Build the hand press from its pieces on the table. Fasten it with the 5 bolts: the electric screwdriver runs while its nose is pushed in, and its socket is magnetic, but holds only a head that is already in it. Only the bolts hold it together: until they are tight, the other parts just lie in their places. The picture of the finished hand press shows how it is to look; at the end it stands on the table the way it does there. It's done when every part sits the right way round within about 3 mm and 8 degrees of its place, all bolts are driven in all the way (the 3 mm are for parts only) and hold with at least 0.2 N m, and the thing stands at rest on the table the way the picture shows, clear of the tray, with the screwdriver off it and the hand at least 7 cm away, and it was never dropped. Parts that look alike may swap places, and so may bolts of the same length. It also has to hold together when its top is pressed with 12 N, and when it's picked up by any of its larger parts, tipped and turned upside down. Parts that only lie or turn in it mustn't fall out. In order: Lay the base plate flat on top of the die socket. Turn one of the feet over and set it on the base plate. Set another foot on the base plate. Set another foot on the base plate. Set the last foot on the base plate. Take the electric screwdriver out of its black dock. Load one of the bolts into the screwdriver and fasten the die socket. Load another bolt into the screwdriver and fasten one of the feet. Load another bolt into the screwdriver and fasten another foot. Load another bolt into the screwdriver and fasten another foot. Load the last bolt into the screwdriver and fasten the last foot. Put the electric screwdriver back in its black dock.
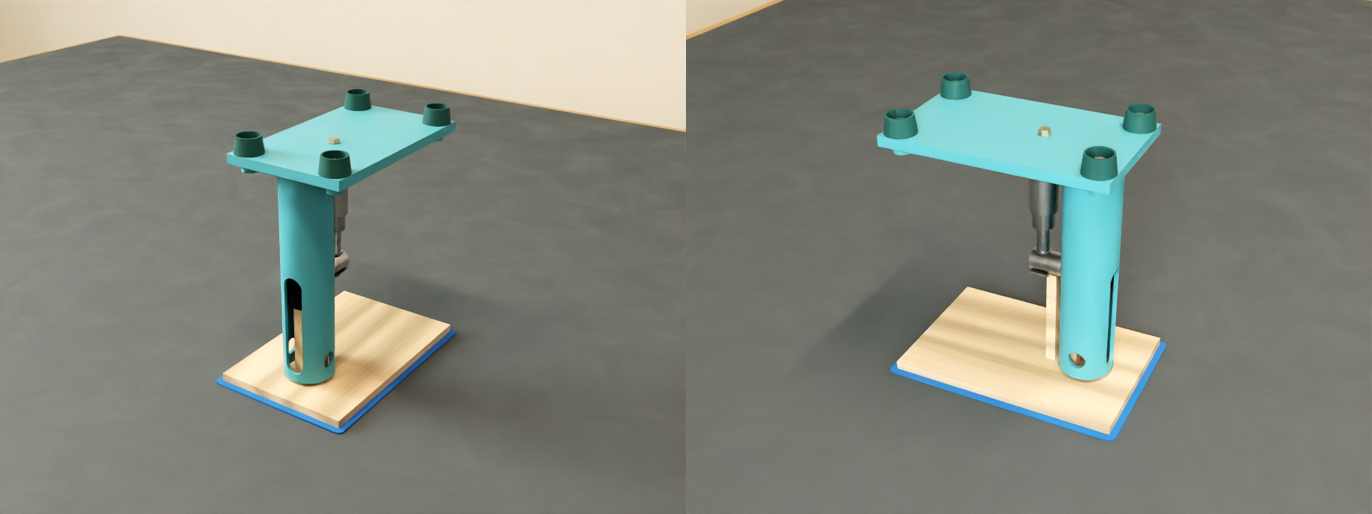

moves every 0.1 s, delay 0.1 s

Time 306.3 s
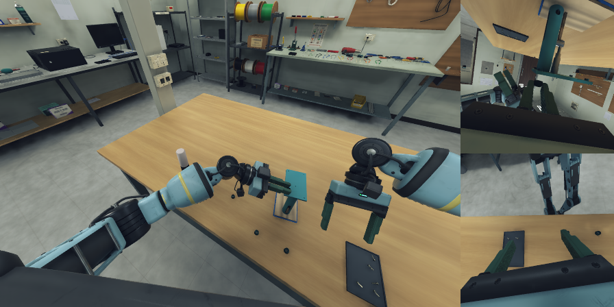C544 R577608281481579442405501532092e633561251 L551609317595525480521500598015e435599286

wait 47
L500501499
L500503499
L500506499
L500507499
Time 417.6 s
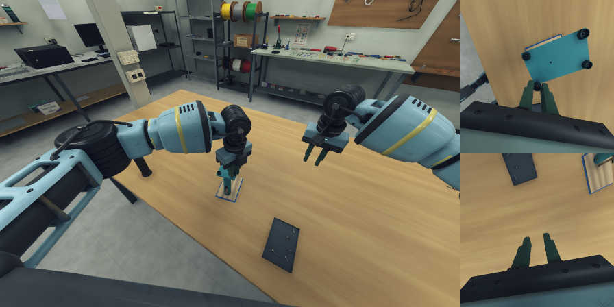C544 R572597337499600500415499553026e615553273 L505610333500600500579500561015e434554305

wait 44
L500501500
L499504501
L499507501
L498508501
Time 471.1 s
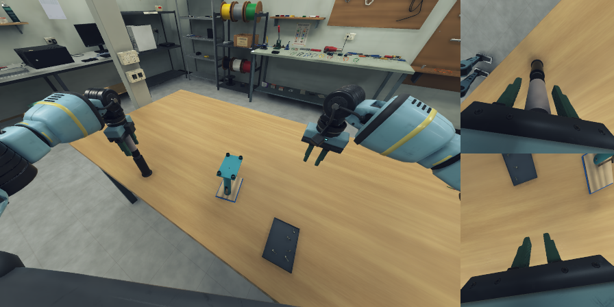C544 R572598337499600500415499553026e615554273 L399611367500600501494499600062e391554290

L500505500
L501503500
L500502500
L500501500
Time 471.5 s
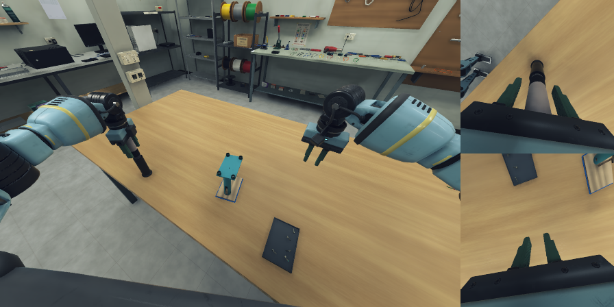C544 R572598337499600500415499553026e615554273 L399613367500600501494499600062e391555290

L500501500
L500502500
L500502500500499500460
L500502500500499500460
L500502500500500500460
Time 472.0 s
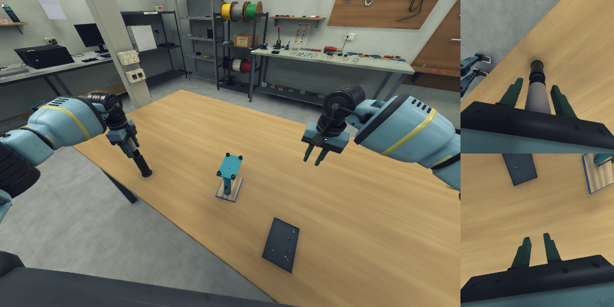C544 R572598337499600500415499553026e615554273 L399613367500600501493499600043e391555290

L500501500500500500460
L500501500500500500490
L500501500500500500490
L500501500500500500490
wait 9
Le501505500
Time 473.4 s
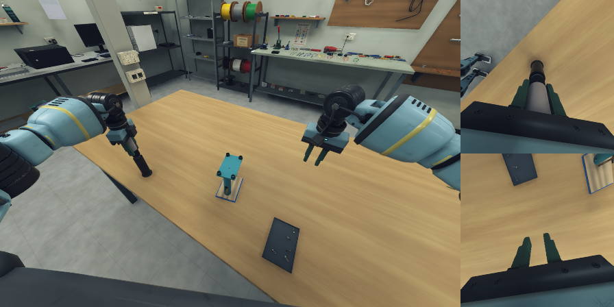C544 R572598337499600500415499553026e615554273 L399613367500600501493499600032e391555290

hold
hold
hold
hold
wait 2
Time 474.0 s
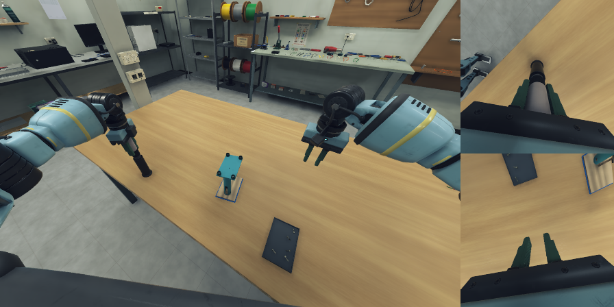C544 R572598337499600500415499553026e615554273 L399613367500600501493499600032e391556290

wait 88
R500500500500501500488
R499502498500503500500 L500498500
R498504495500505500500 L500493500
R497507492500509500500 L500483500
R496509488500513500500 L500472501500501500500
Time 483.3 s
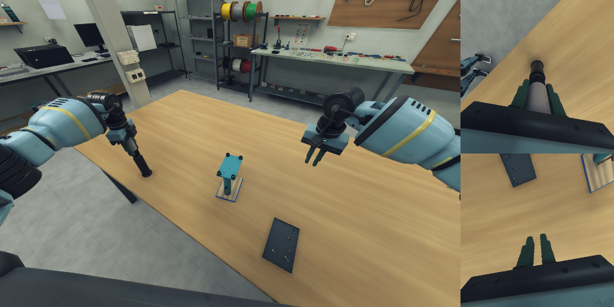C544 R571599335499600500418499558014e616555272 L399611367500600501493499600032e391555290

R495514484500518500500 L501464501
R494517481500522500500 L502459500
R494520479500525500500 L503456499
R492522477500527500500 L506456498499502500500
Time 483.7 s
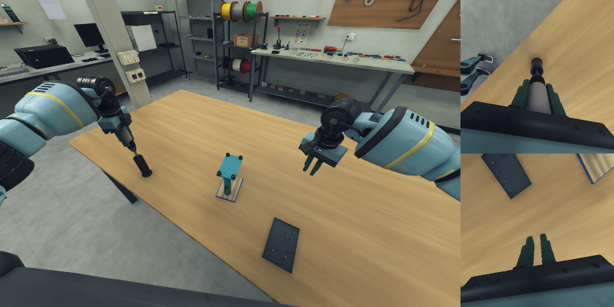C544 R569605328499600501439499579014e619559268 L399596367500600501494499600032e391548291

R491523476500528500500 L515461495499505500500
R491523476500529501500 L525469491500508500500
R491523476499529501500 L535479486500511500500
R491523477499529500500 L542486482500513500500
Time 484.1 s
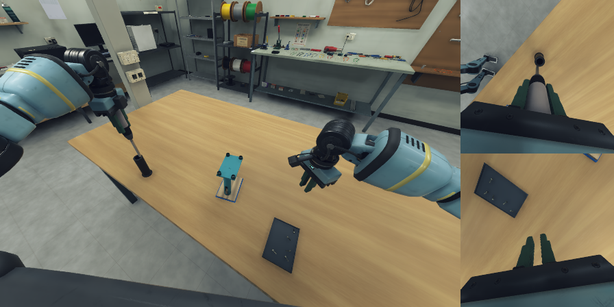C544 R565615318499600501477499597014e622565264 L407581364500600500503500600032e391543291

R491523476500528500500 L547491481500515500500
R492523476500528500500 L548493481499515499500
R492522476500529500500 L549494481499515499500e506494504
R491522476500529500500 L548495481500516500500
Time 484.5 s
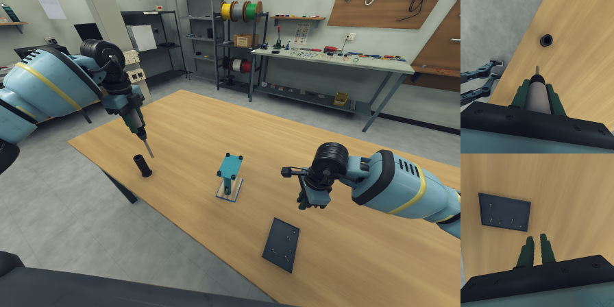C544 R562625308499600500520500598014e623572260 L427577356500600500525500597032e392542291

R491521476500528500500 L548495482500516500500e511494507
R491520478500527500500e500512492 L548495482500516499500e514492508
R492520479500525500500 L549495482500516500500e517488509
R493517482500522500500 L550495482500516500500
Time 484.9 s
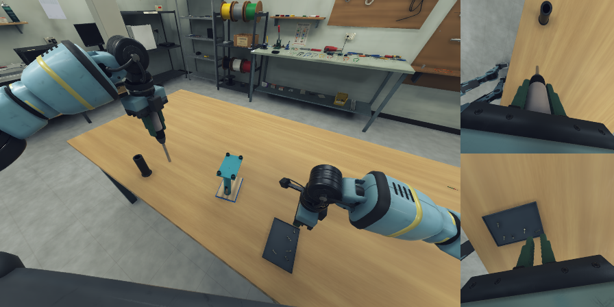C544 R558634298500600501558500582014e623578256 L448575348500600501547499588032e398538294

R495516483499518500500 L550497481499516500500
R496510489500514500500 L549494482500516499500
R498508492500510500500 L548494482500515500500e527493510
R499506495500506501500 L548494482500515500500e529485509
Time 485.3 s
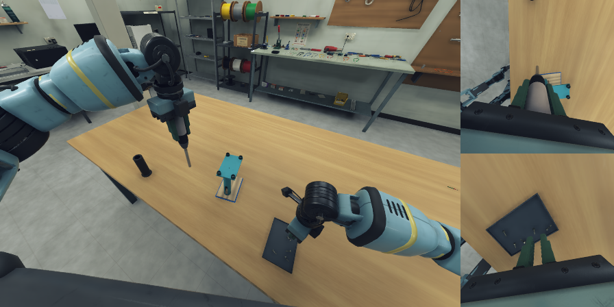C544 R556640291500600500576500565014e623582253 L470573340500600500567500574032e409536299

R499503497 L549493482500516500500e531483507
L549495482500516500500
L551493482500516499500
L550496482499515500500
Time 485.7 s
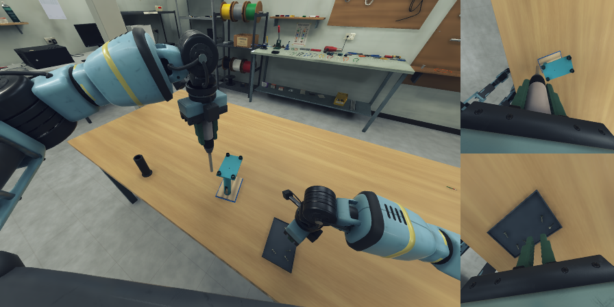C544 R555642291499600500579501562014e623583253 L491571332500600501583500556032e424532303

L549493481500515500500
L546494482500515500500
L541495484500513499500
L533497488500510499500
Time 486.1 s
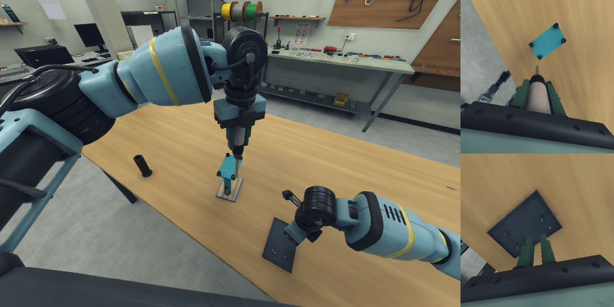C544 R555642291499600500579501562014e623583253 L512569324500600500593501536032e441530304

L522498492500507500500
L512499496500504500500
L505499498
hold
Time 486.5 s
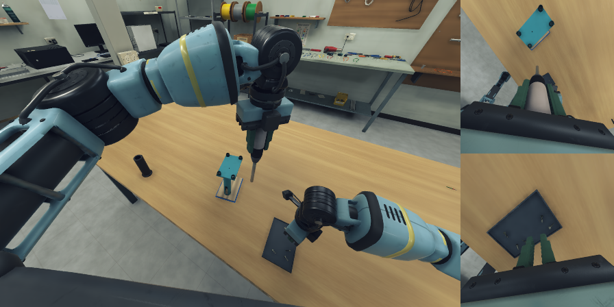C544 R555642291499600500579501562014e623583253 L521569321500600500596500527032e447530303

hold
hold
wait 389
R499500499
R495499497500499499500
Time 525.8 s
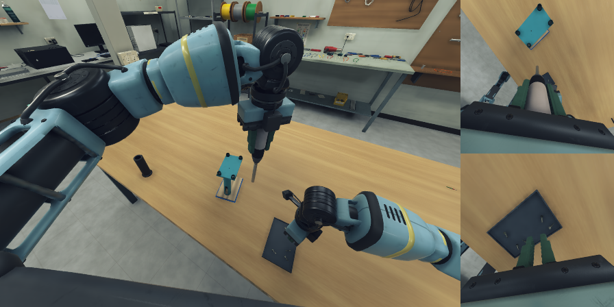C544 R555642291499600500579501562014e623583253 L521569321500600500596500527032e447530303

R490499493500498499500
R483499489500496500500
R478499485500495500500
R475500483500495500500
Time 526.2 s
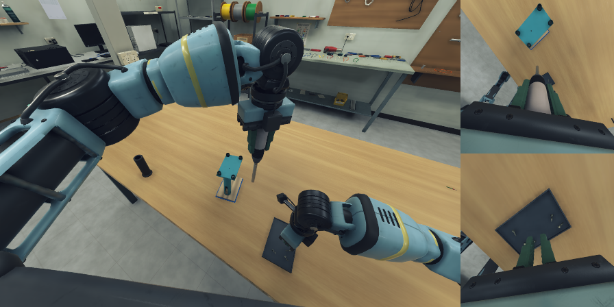C544 R548641286500600500575500566014e619585255 L521569321500600500596500527032e447530303

R477501484500495500500
R483501488500496500500
R490500492500497500500
L500499500
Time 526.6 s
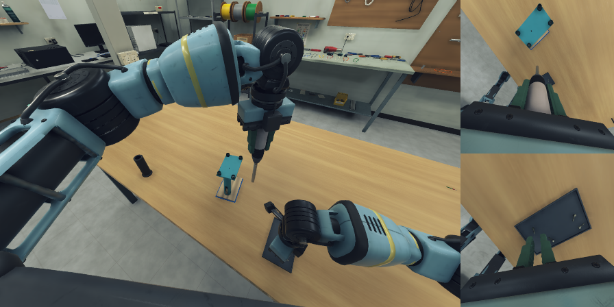C544 R541641281500600500571500570014e615588258 L521569321500600500596500527032e448530303

hold
hold
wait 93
R499502500
R499505500
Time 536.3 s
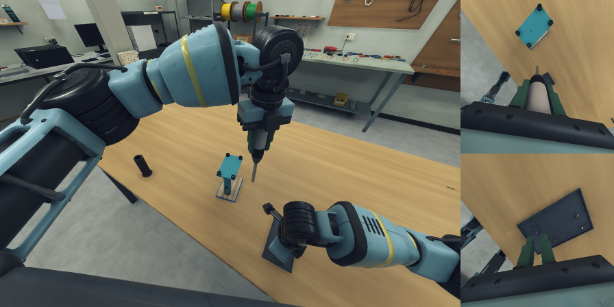C544 R541642281500600500571500571014e614588258 L521569321500600500596500527032e447530303

R500510499500501500500
R500513499
R500513499
R499511500
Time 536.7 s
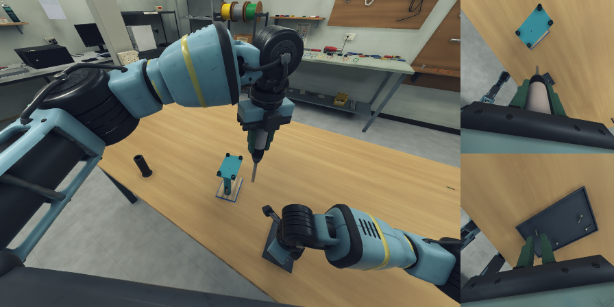C544 R541646281500600500571500570014e614590257 L521569321500600500596500527032e447530303

R500507500
R500503500
R500502500
hold
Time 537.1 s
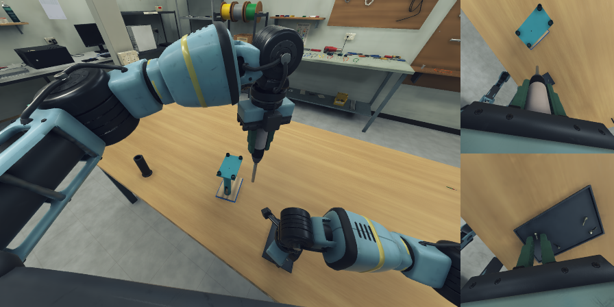C544 R540649281500600500571500570014e614591256 L521569321500600500596500527032e447530303

R500501500
R500501500
hold
R500501500
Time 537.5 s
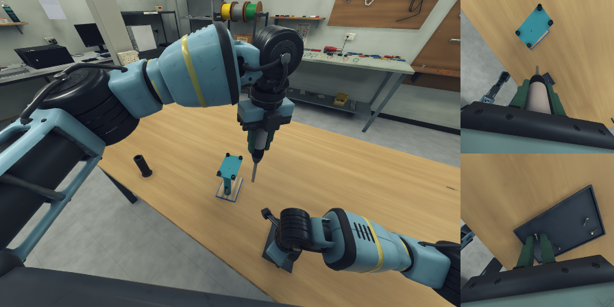C544 R540649281500600500571500570014e614591256 L521569321500600500596500527032e447530303

R500501500
R500501499
R500502499
R500502500499500500486
hold
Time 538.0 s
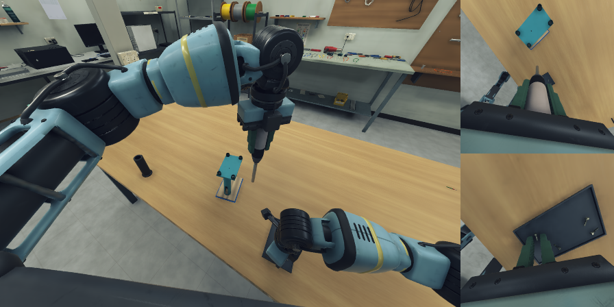C544 R540650281500600500571500570014e613591256 L521569321500600500596500527032e447530303

R500501500
hold
L500499500501501500500
hold
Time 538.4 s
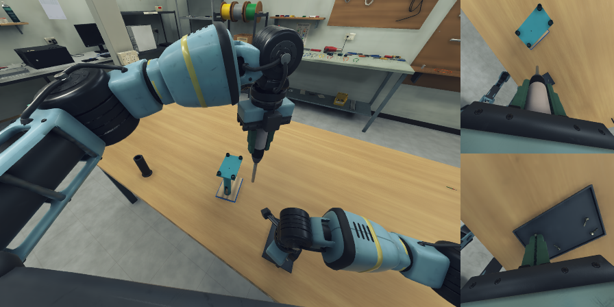C544 R540650281500600500571500570002e613591256 L521569321500600500596500527032e447530303

L500499500500500500500
hold
hold
Re496519486
Le499496500
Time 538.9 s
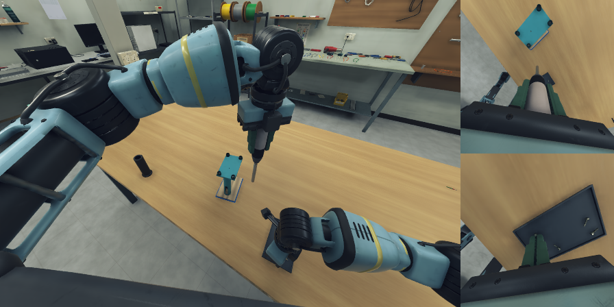C544 R540650281500600500571500570002e613594254 L521569321500600500596500527032e447530303

Re499507495
hold
hold
R500502498500500500500
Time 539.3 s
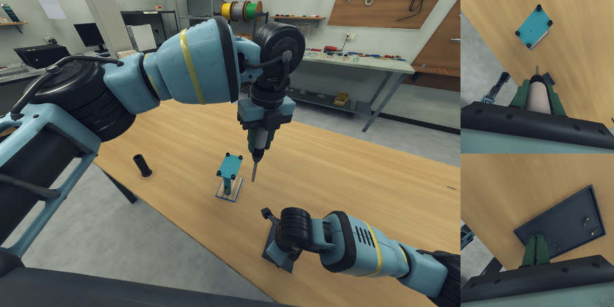C544 R540650281500600500571500570002e612596253 L521568321500600500596500527032e447528303

hold
hold
hold
hold
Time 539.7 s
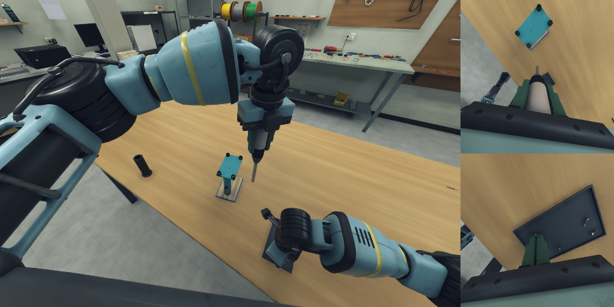C544 R540649281500600500571500570002e612596253 L521569321500600500596500527032e447528303

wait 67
R500498500
R500495500
R500491502501500502500
R498488504503499504500
R496486509505497507500
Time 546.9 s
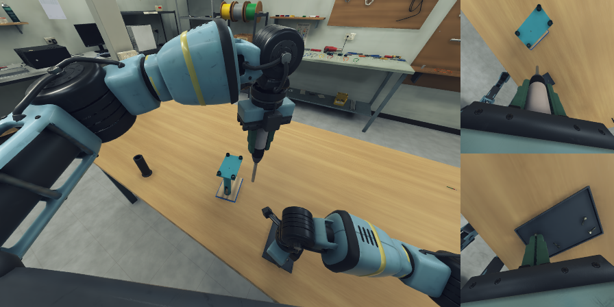C544 R540646281497600502571501570002e614595253 L521568321500600500596500527032e447528303

R494484513506496511500
R493482516508495514500
R491480519510494517500
R489480523512493521500
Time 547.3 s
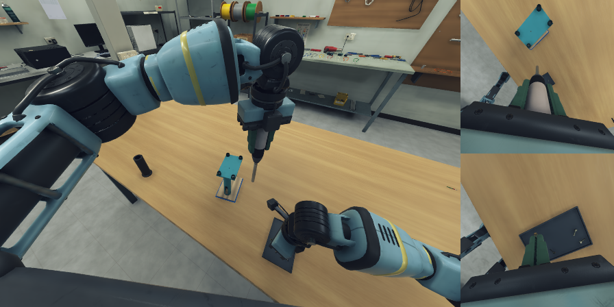C544 R537638288477596513565506576002e619591249 L521569321500600500596500527032e447528303

R488480527513493523500
R488480527514492524500
R489480526514492524500
R489479526514492524500
